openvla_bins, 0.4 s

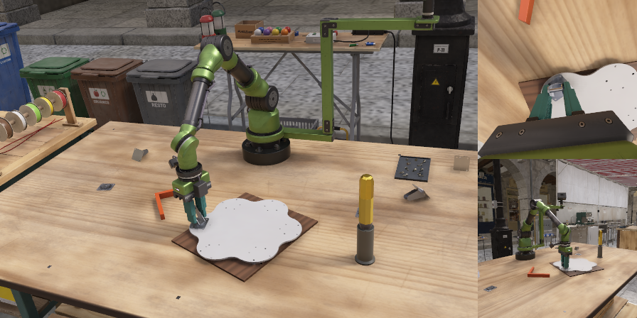R -116 155 1350, 10 88 46, 68 -40 61, 26. Camera 783, -10 -89 -45

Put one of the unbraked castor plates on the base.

128 130 129 128 128 128 28
